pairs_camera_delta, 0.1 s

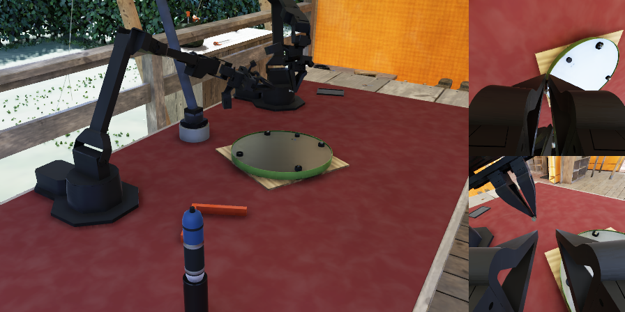R 117 -220 1439, 91 27 32, 18 43 -88, 23. L 198 -223 1487, -9 99 11, 29 13 -95, 3. Camera 589, 0 -90 -43

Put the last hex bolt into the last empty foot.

R: position x=+12 y=-3 z=+10 rotation rx=-0.8 ry=-0.6 rz=-2.4 grip=-1 | L: position x=-7 y=+3 z=-15 rotation rx=-0.7 ry=-0.8 rz=-0.3 grip=-3
